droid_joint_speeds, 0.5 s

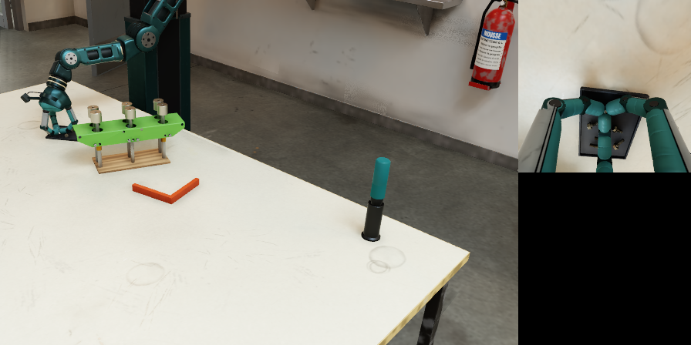R joints 103 32 57 19 -53 148, -9 -526 764, -1 0 -100, -21 98 0, 5, tips 0 -10 136, 10 6 136, -9 5 136. Torso joints 675. Base. Camera 1596 -1465 1572, -56 69 -46, 76 65 5

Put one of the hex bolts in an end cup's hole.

[0.01, 0.00, 0.00, 0.01, 0.00, -0.01, 0.96, 0.000, -0.009, 0.005, 0.017, 0.007, 0.010, -0.014, 0.007, 0.010, 0.000, 0.000, 0.000, 0.000]
